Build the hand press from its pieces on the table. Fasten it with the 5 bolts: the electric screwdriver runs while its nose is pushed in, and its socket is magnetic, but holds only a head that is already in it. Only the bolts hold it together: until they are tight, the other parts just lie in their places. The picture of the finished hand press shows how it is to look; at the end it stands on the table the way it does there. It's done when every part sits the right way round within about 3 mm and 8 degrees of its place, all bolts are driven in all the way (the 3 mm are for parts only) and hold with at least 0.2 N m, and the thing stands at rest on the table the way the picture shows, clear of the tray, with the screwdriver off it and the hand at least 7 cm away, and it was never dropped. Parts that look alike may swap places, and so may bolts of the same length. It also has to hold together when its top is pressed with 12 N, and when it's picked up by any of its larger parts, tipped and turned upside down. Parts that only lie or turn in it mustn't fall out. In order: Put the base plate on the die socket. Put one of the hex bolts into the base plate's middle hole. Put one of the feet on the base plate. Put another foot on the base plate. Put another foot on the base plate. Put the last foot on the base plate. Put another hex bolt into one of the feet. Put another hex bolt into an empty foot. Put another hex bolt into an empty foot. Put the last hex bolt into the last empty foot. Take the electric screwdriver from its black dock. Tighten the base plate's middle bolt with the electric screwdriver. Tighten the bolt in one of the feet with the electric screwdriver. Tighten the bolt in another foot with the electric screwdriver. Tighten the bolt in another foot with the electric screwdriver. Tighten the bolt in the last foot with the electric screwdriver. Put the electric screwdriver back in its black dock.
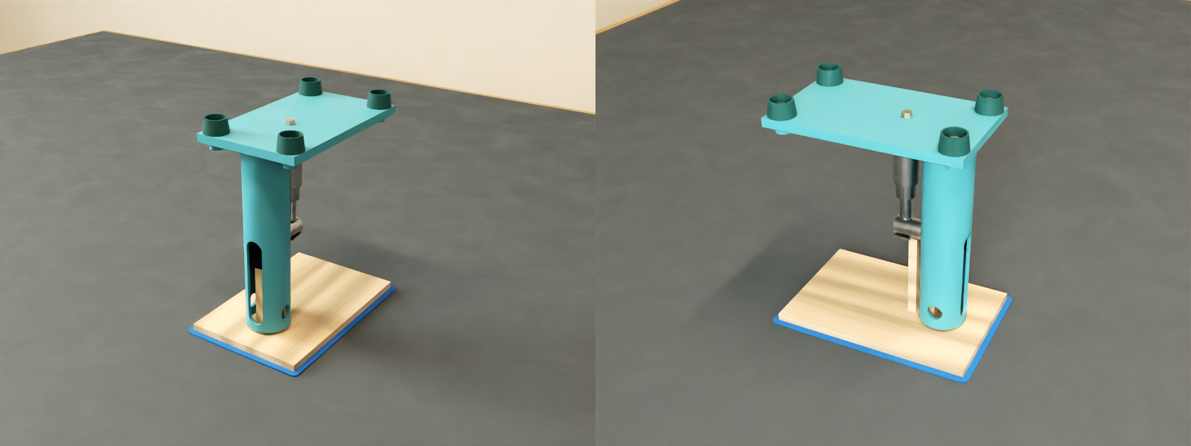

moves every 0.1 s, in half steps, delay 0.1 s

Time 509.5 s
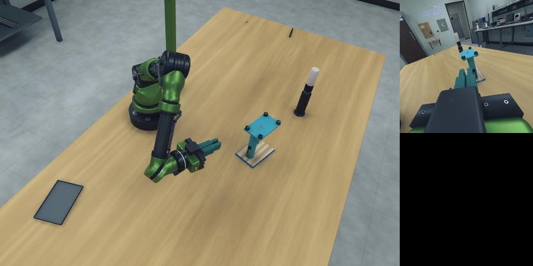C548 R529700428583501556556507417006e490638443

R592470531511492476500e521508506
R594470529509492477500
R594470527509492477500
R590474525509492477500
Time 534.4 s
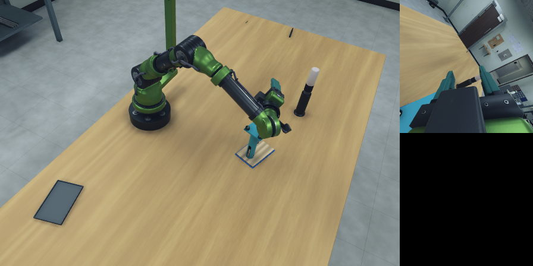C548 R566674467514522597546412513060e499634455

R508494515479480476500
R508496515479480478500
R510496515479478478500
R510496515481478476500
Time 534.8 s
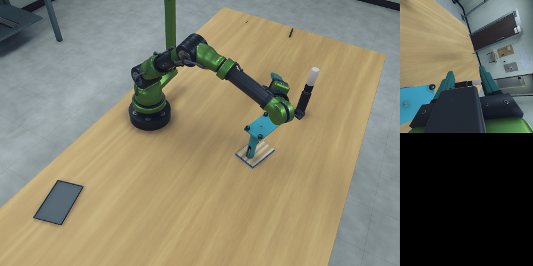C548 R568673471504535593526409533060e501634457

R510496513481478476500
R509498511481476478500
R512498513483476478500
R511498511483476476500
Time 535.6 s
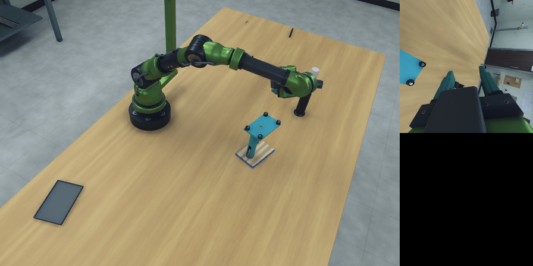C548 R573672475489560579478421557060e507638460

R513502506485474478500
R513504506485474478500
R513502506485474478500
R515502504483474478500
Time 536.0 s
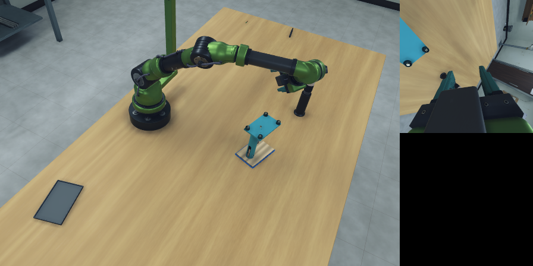C548 R576673477486571569454434559060e511639462

R515504504485474480500
R515506504485472480500
R515504504485472478500
R517502506485472478500
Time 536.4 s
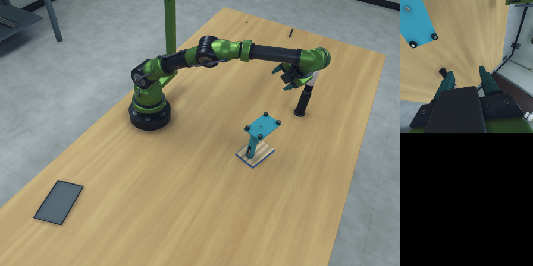C548 R579674478485581557433449554060e514640466

R519502506483472480500
R519504508483472480500
R517504508485472480500
R519502508485472480500
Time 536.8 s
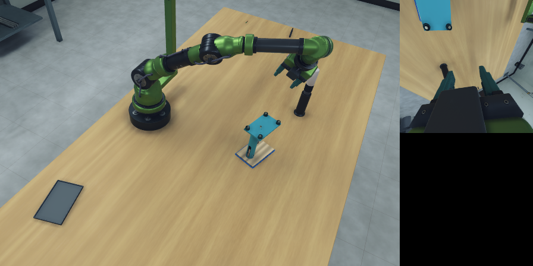C548 R583675479487589544416467542060e516640470

R519502508485472480500
R519502508485472480500
R521502510484472482500
R521502510484472482500
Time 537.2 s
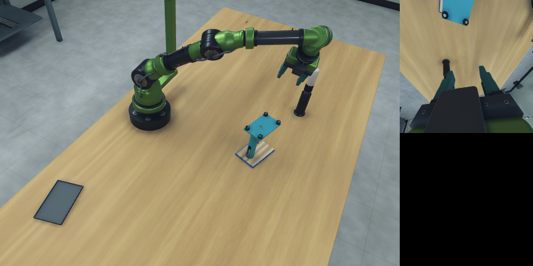C548 R586675480492594534405482527060e516639473

R521504508484472482500
R521502510486470482500e495490505
R522502511484470482500
R522502511484472482500
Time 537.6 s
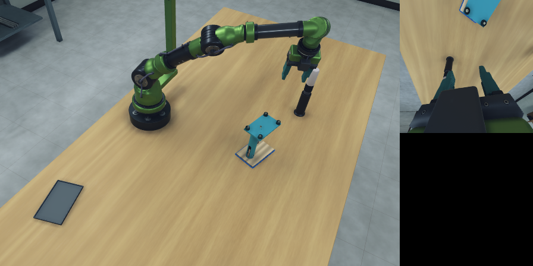C548 R592676483500598520400499504060e515637476

R524500511484470482500
R524500513484470484500
R524500513484470484500
R524500515484470484500
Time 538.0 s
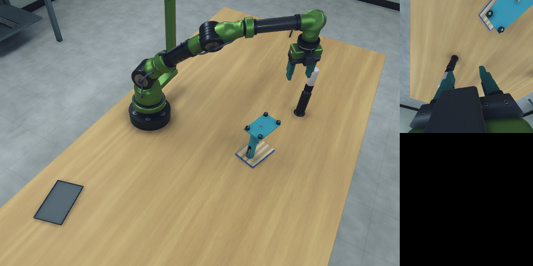C548 R597676486509599508402511481060e515635479

R526500515484470484500
R526500517484470484500
R526500517482470484500
R524500517482470484500
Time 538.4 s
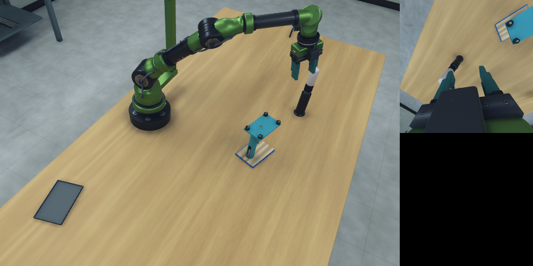C548 R602676489521598500412518457060e514634482

R524500517482470486500
R526500519482470486500
R527500521482470486500
R527498521482470486500
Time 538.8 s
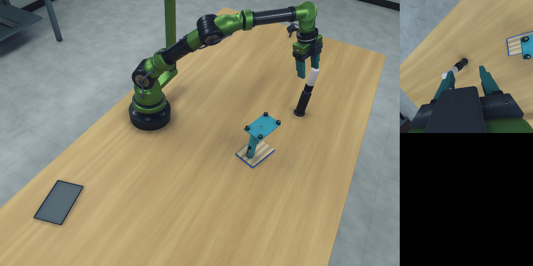C548 R608676493532595492426520436060e513633484

R527498521482470486500
R526500519482470486500
R527500521482470486500
R527500523480470486500e502502500
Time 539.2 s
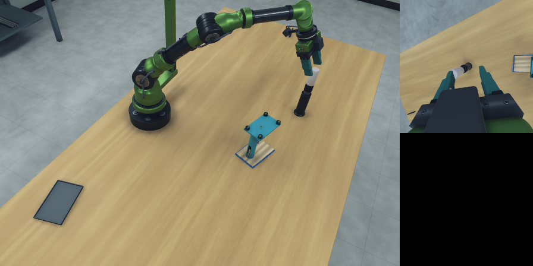C548 R614676497543589489445516418060e513632485

R527500521480470486500
R526502519482470486500
R527502521482470486500
R525504521484472488500
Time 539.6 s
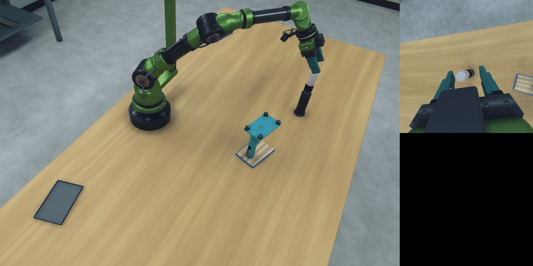C548 R619676502555583488467508406060e514633485

R522508519487476490500
R518510514489482491500
R509514511493488495500
R505514505496494497500
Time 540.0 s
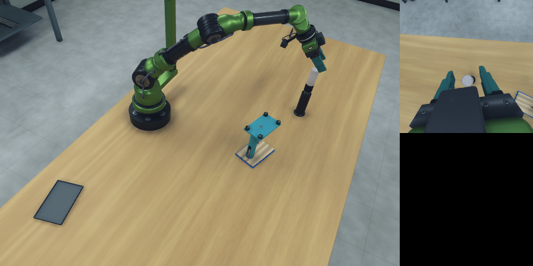C548 R624678506563577490483501401060e514633485

R502508502
R500502500500500500500
hold
hold
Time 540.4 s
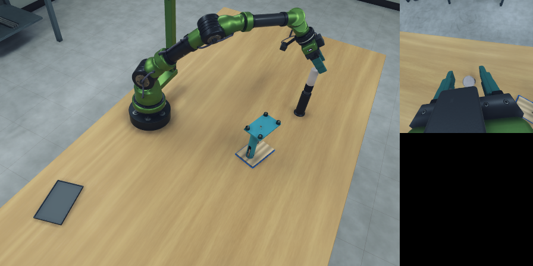C548 R624679506563577490484500401060e514633485

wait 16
R500506500
R500516500
R500530500
R498544500
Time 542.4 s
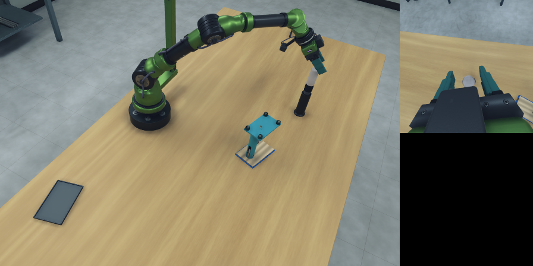C548 R624682507563577490484500401060e515634485

R498552500
R500554500
R500554500
R500550502
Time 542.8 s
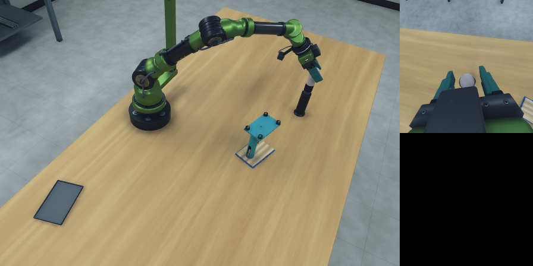C548 R624693507563577490485500401060e516635484

R498540502
R498526502e505508493
R500514500
hold
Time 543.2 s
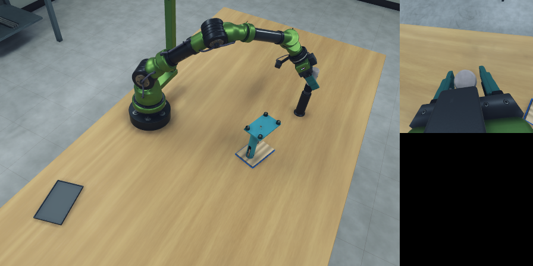C548 R624700507564577490485500401060e518637483

hold
R500500500500500500460
R500500500500500500460
R498500500500500500460
hold
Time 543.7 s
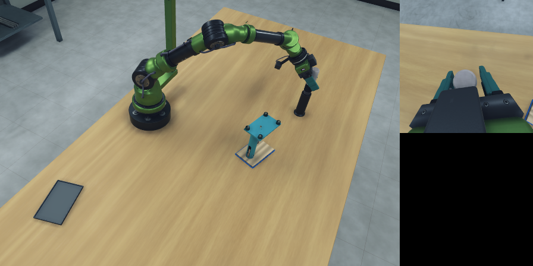C548 R624701507564577490485500401054e518637483

R500500498500500500460
R500500500500500500490
R500500500500500500490
R500500500500500500490
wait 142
R500496500
R500486500
R500464500
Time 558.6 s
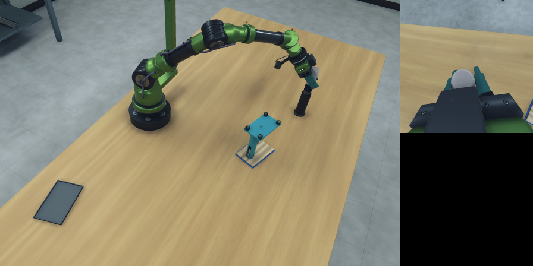C548 R624701507563577490485500401037e517637483

R500440498
R502422498
R502412498
R500408500
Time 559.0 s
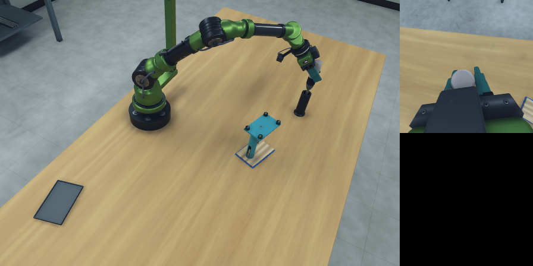C548 R624687506563577490484500401037e515634484

R500408500
R493416493500504500500
R479422476500510500500
R460442454500518498500
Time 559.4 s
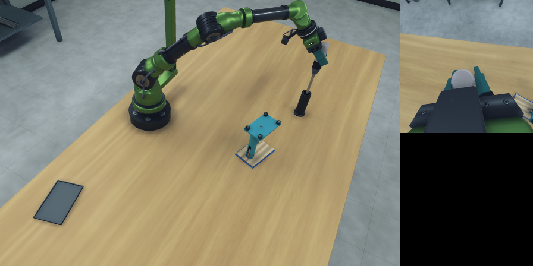C548 R623668505563577489482500402037e512631487

R442468435500526500500e443458479
R430488424500530500500
R426492420500532500500
R424492421500534502500
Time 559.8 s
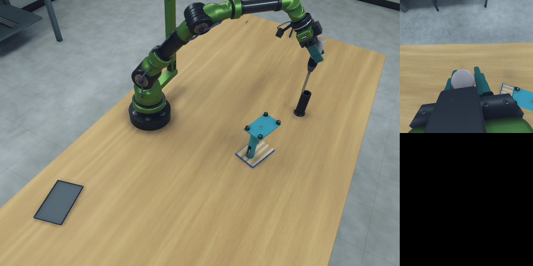C548 R610662491560576477464500407037e498621483

R422490421500534502500
R420492421500534500500
R422492423498534500500
R422492421498534502500
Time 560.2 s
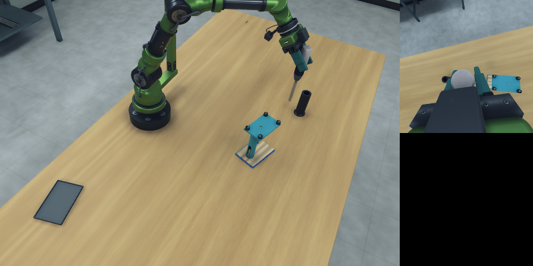C548 R593660474553576463442500419037e484614485

R420492419500534502500
R422492419500534500500
R424494423500532500500
R431502432500530502500
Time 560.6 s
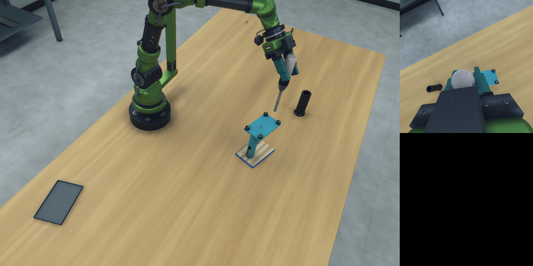C548 R576659456542576450424500436037e473611489

R443516444500524502500
R461524462500516500500
R482524482500508500500
R494516497
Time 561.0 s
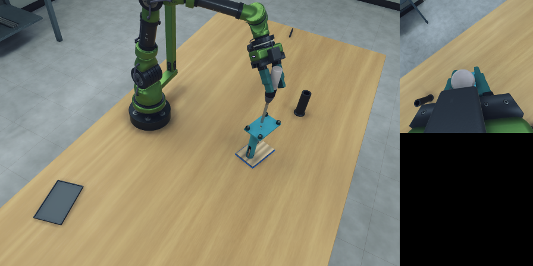C548 R566662446534577445415500447037e470610491

hold
hold
hold
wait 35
R502500500502500498500
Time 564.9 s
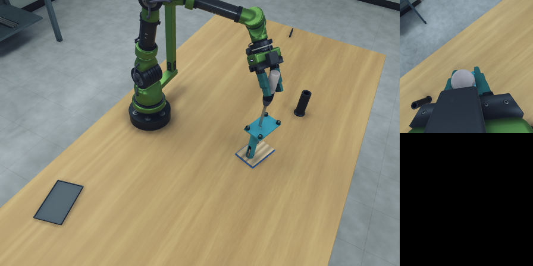C548 R565664446533577445414499448037e470610491

R502500498503500494500
R500502498
hold
R500502500
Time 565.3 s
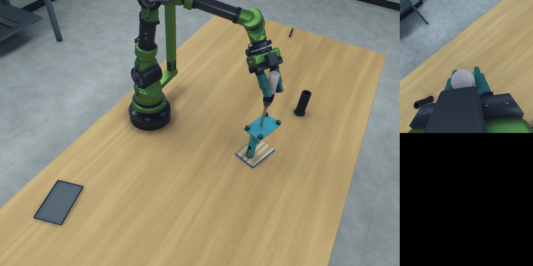C548 R565664446535577446414503448037e469610491

R500504500
R500504500
hold
R500504498
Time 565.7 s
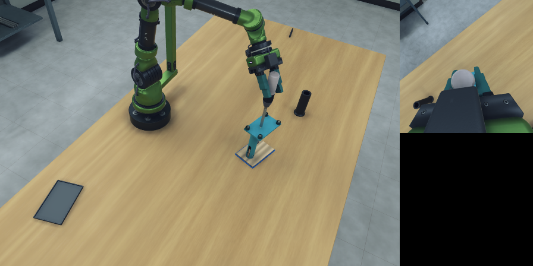C548 R565665446535577446414503448037e469610491

R500504496
R501504494
R501502492
hold
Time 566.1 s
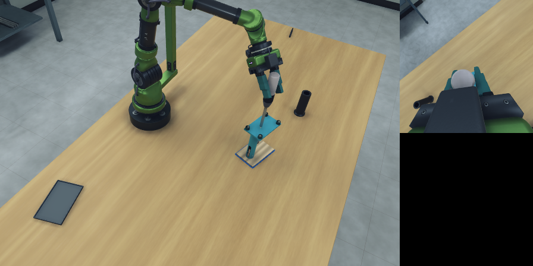C548 R565665445535577447414503448037e469610491

hold
R500500500
R500500502
R500502502
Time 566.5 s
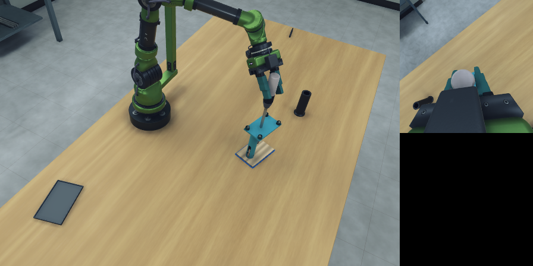C548 R565665445535577446414503448037e469610491

R500504500
R500506500
R500506500
R500506500
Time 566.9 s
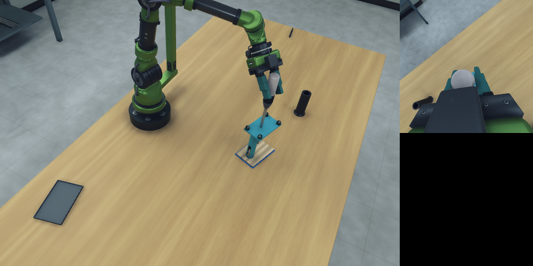C548 R565666445535577446414502448037e469610491

hold
R500506500
hold
hold
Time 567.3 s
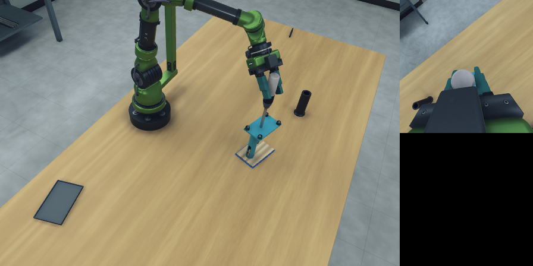C548 R565666445535577446414502448037e469610491

R500506500
hold
R500508498
hold
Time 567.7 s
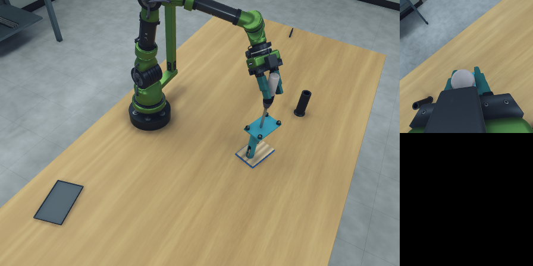C548 R565666445535577446414502448037e469610491

hold
R500506500
hold
R500508500
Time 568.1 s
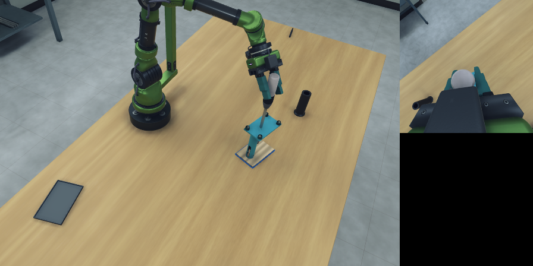C548 R565666445535577446414502448037e469610491

hold
hold
hold
hold
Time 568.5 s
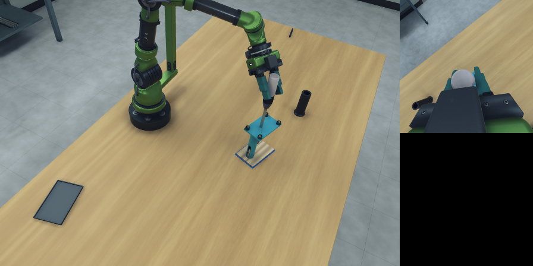C548 R565666445535577446414502448037e469610491

hold
hold
hold
hold
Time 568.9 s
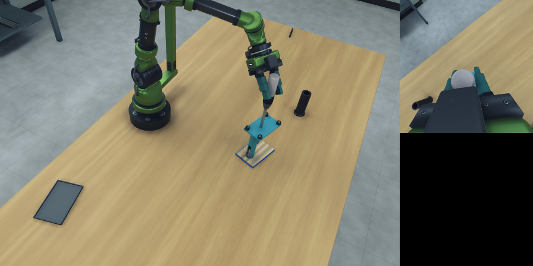C548 R565666445535576446414502448037e469610491

R498508500
hold
hold
hold
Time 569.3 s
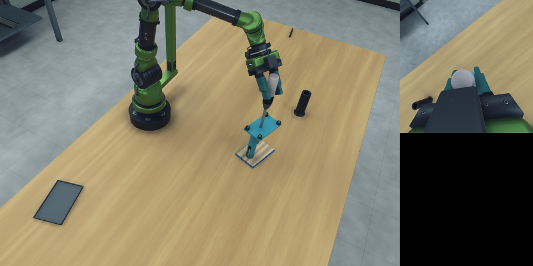C548 R565666445535576446415503448037e469610491

hold
hold
hold
hold
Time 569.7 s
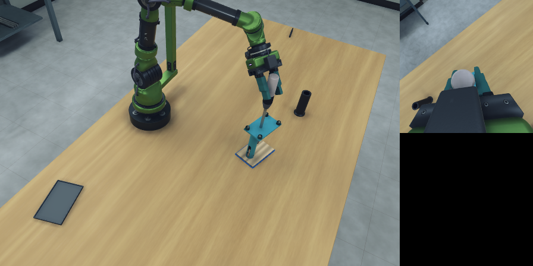C548 R565666445535576446414503448037e469610491

R500508498
hold
hold
hold
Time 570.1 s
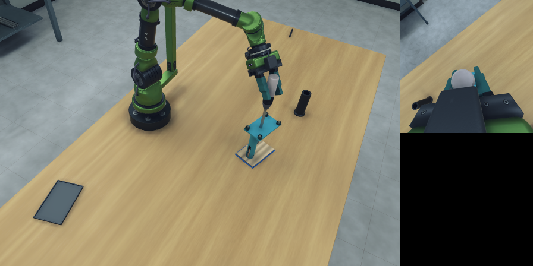C548 R565667445535576446415503448037e469610491

R500508500
hold
hold
hold
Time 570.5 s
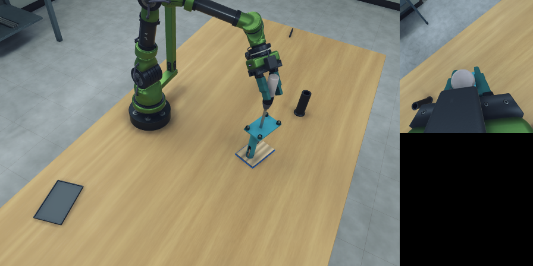C548 R565667445535576446414503448037e469610491

hold
hold
R500508498
hold
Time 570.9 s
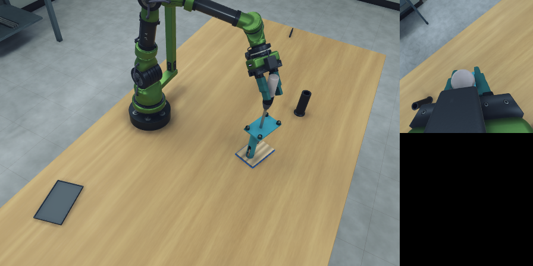C548 R565667445535576446415503448037e469610491

hold
hold
R500506500
hold
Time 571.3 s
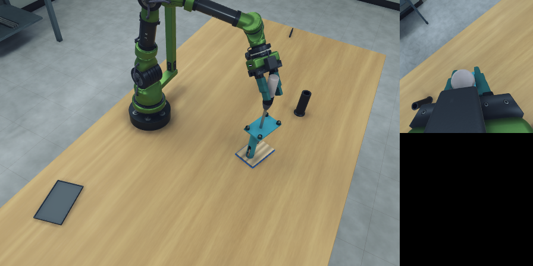C548 R565667445535576446414503448037e469610491

hold
R500508498
hold
hold
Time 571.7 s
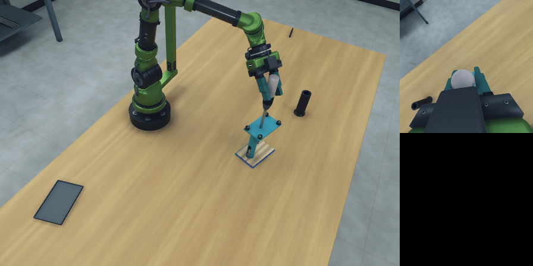C548 R565667445535577446415502448037e470610491

hold
hold
hold
hold
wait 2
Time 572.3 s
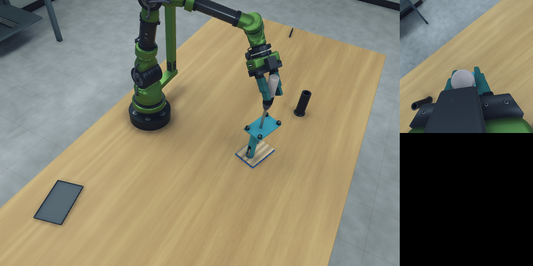C548 R565667445535577446415502448037e470610491

hold
hold
hold
hold
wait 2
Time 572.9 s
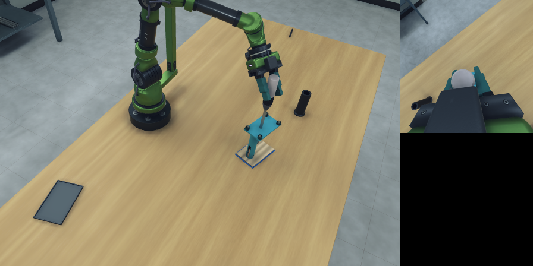C548 R565667445535577446415502448037e470610491

hold
hold
hold
hold
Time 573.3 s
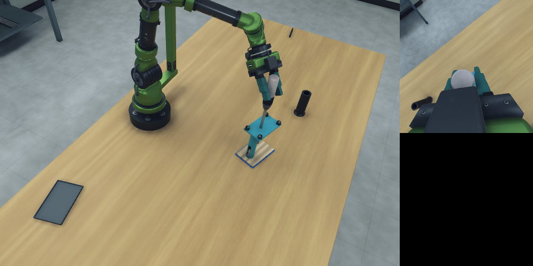C548 R565667445535577446414502448037e470610491

hold
hold
hold
hold
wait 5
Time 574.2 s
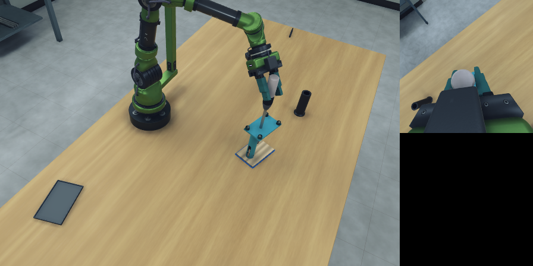C548 R565667445535577446414502448037e470610491

hold
hold
hold
hold
